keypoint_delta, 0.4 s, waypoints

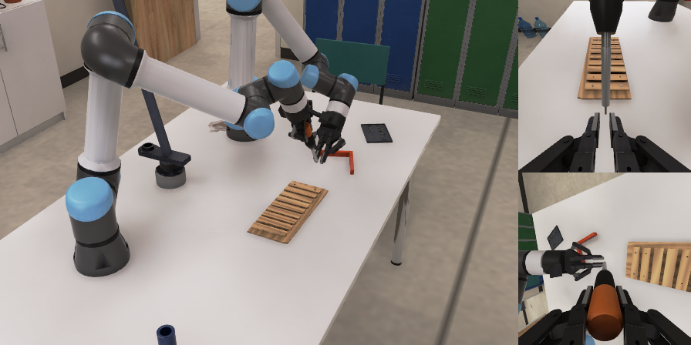R 127 785 1530, 27 85 46, -40 53 -75, 33. L 190 935 1641, -37 65 -67, -88 -1 48, 14. Camera 1013, -1 52 85, 100 2 0

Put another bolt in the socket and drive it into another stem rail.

R494472527462547435472509456 L480508465505501498497500502
